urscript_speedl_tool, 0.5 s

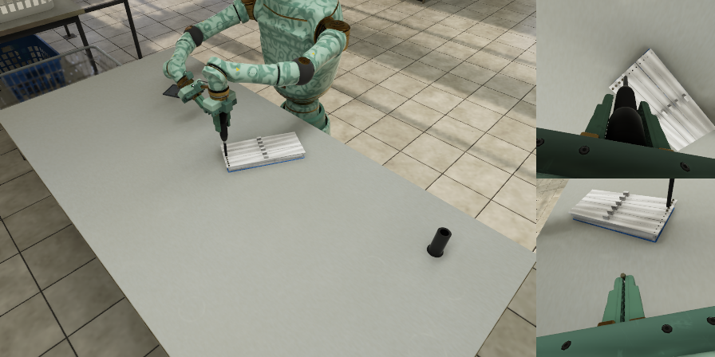R -258 870 1306, 63 61 -48, -60 0 -80, 2. L -168 787 1077, 0 100 0, 66 0 75, 34. Base. Camera 965, -1 70 72, 100 1 0

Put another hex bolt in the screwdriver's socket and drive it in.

speedl(in_tool([0.000, 0.000, 0.000, 0.00, 0.00, 0.00]), a=5) # right
rq_move(255) # right
speedl(in_tool([-0.001, 0.003, -0.039, 0.00, 0.00, 0.00]), a=5) # left
rq_move(198) # left
set_base([0.000, 0.000, 0.000])
